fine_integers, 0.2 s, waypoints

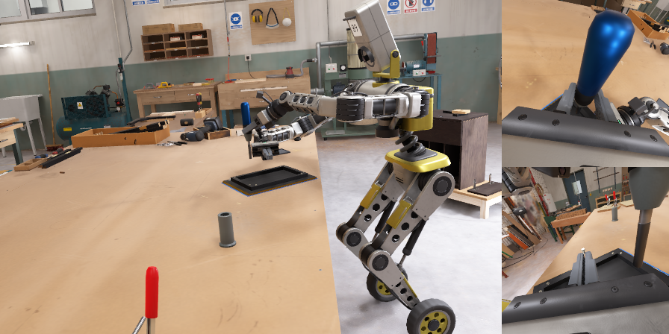R 528 -30 100, 8 99 -12, 100 -8 0, 2. L 599 -63 212, 68 -52 -52, -60 -80 0, 34. Base. Camera 937 1622 521, -19 -95 -26, -97 22 -8
52814,-3026,10045,-13601,-12510,-12091,220,59913,-6269,21226,23627,-7884,13356,3438,0,0,0

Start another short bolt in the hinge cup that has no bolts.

52797,-3025,10067,-13612,-12517,-12094,442,56357,-4422,23977,24257,-6728,13870,2445,-5,-11,-2
